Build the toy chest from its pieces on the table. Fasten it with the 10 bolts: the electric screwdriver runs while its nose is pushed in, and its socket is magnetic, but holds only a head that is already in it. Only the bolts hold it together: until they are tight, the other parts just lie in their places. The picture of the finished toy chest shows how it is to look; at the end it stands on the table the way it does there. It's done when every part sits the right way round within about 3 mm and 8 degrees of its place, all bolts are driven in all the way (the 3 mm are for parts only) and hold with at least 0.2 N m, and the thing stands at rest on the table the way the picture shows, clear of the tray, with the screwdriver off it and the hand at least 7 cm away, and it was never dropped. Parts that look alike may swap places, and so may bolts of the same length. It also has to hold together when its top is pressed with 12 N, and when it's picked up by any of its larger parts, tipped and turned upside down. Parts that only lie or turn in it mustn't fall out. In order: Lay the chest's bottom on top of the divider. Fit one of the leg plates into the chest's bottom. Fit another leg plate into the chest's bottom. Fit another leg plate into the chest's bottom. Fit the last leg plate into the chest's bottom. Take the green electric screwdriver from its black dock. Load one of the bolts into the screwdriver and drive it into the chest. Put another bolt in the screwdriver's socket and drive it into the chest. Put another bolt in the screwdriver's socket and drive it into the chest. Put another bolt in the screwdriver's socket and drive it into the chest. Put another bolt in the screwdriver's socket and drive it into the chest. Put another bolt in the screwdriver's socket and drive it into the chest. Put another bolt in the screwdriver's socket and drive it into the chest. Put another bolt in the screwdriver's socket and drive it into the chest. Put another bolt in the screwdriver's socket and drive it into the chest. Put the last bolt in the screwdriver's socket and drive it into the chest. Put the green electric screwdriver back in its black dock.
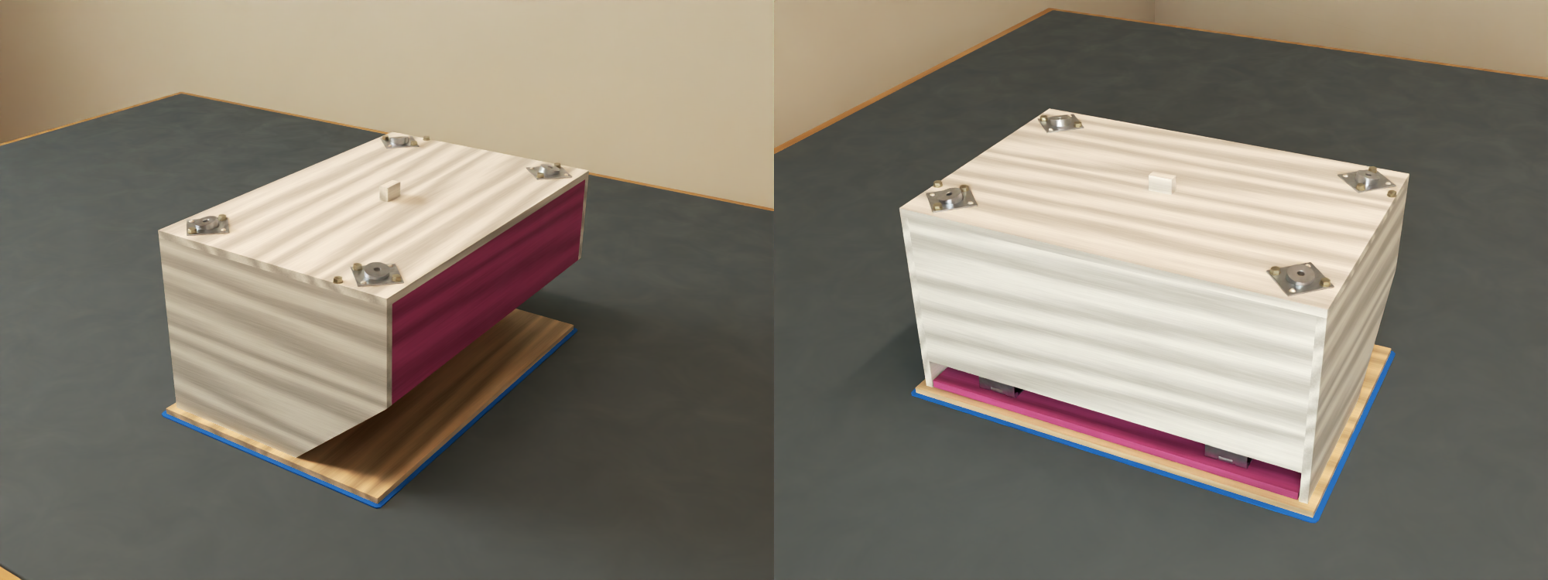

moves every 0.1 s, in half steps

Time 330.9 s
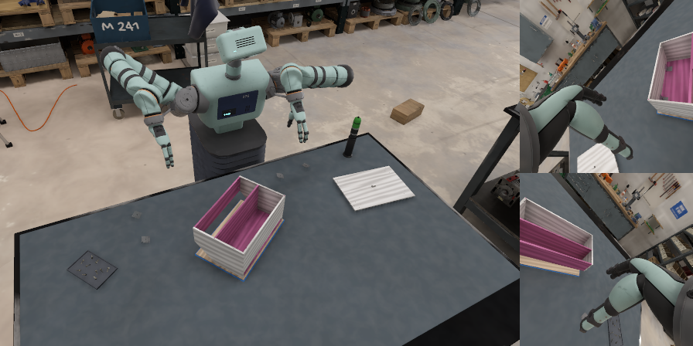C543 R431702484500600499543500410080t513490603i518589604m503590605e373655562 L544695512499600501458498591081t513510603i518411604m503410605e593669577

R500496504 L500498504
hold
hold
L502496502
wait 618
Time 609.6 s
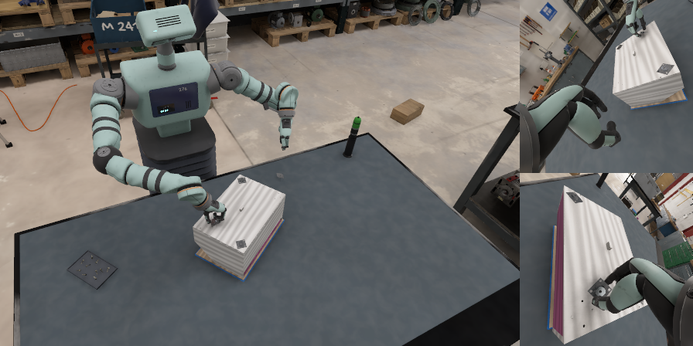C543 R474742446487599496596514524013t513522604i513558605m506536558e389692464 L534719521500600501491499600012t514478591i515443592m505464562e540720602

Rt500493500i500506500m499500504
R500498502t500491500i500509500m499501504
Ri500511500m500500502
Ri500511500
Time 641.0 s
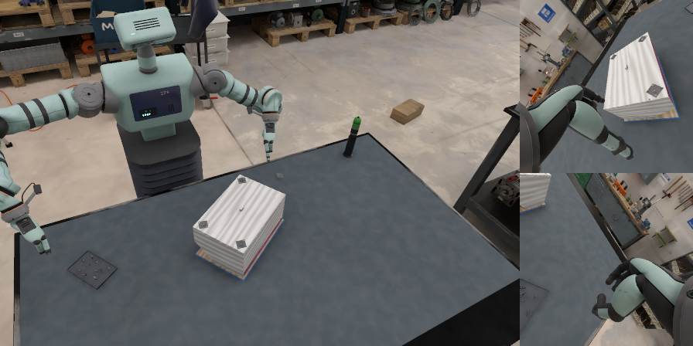C543 R359717397500600499570499429011t514523591i514557591m506537562e302670474 L519720513500600502490498599059t513510603i513412604m505464562e524721594

L514514498500488500500t500497501i500503501
L524528497500476500500
L534546499500466500500t500494501i500506501e472538501
L542562501500456500500t500491502i500510502m500500499
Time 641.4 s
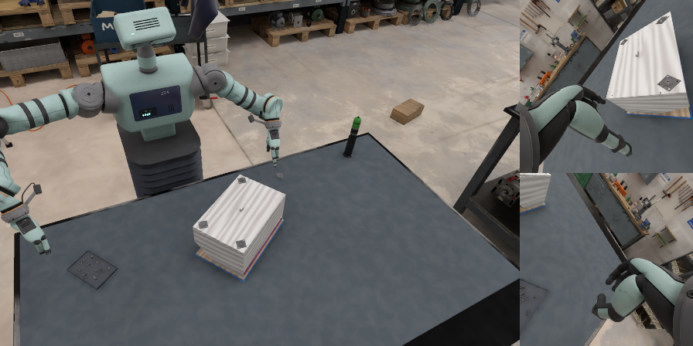C543 R359717397500600499570499429011t514523591i514557591m506537562e302670474 L525728512499600502470498595053t513506605i513417605m505464562e521726594

L546572505500448498500t500484502i500516502m501500498
L544576517498446498500t500476501i501524501m501500497e446556511
L539578531498444498500t500479500i501520500
L533574541500444498500t501479497i501519497m500500497
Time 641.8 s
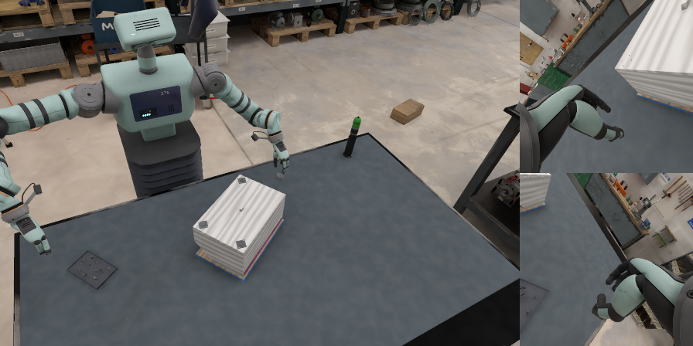C543 R360718397500600499570500429011t514523591i514557591m506537562e302671474 L534744515498600501438498579022t513485606i514438607m506464560e510737597

L527570547500448498500i501512497
L521568552500450498500t500497499i500502499m499500500
L517568558502448498500t499504500i499495501m500500502
L513562564500448498500t499514501i499486501m500501503
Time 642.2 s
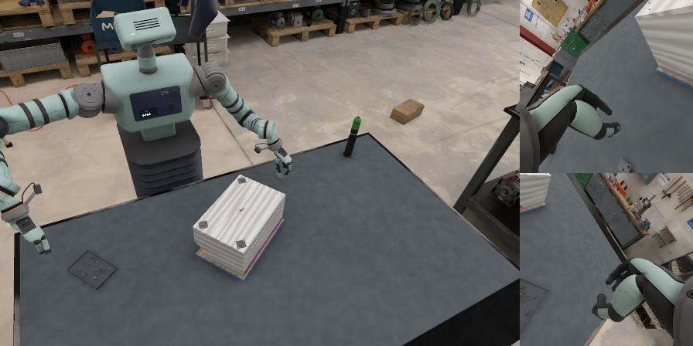C543 R359717397500600499570499429011t514523591i514557591m506537562e302671474 L540761528498600500410498544011t513477604i514444605m505464559e498744604

L512558572500448498500t499506500i499494500
L510556578500446500500t500509500i499492500m500500502
L506552578500448500500t500506500i499494500m500499502
L501544568502454498500
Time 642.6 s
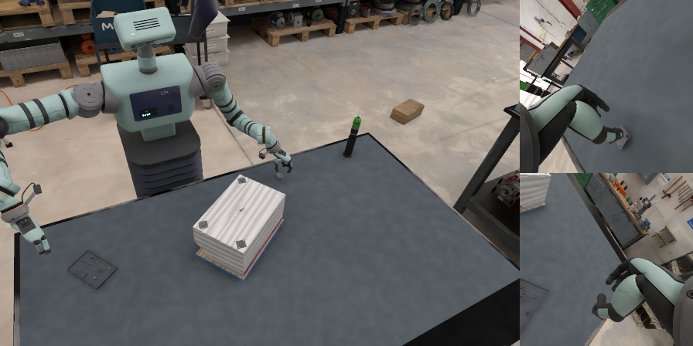C543 R359717397500600499570499429011t514523591i514557591m506537562e302671474 L542773545498600499400498507025t513487605i512434605m505464562e484748610

L499534554502464498500i500497500
L499522534500476500500
L500512520500486500500
hold
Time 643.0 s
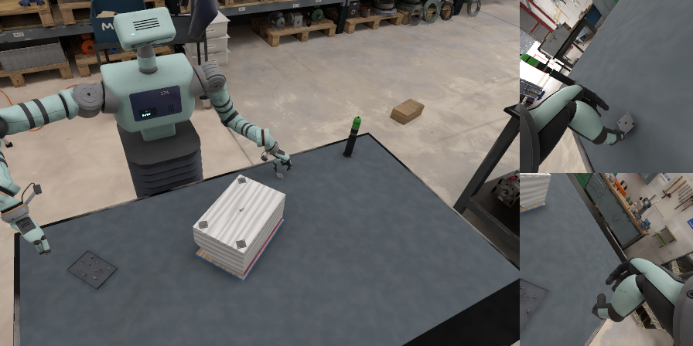C543 R359717397500600499570499429011t514523591i514557591m506537562e302671474 L542778551499600499400499491028t513489605i513432605m505464563e478749611

L500500504
hold
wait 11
L500498502500498500500
L496502496
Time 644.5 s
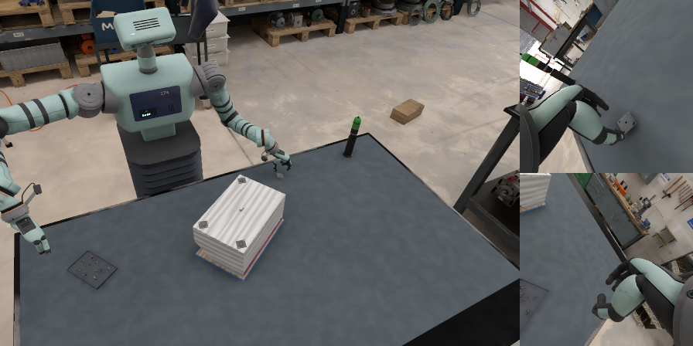C543 R359717397500600499570499429011t514523591i514557591m506537562e302671474 L542778551499600499400499491028t513489605i513432605m505464563e477750611

L494510492500498500500
L492518490500498500500
L492520490500498500500e500500496
L494518496500498500500
